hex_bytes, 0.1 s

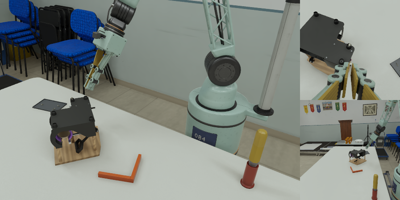R -251 484 980, -43 85 -31, -59 0 81, 7. Base. Camera 1461, 1 49 87, 100 -2 0

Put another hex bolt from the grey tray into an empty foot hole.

81B7A9840800800800F57800800800
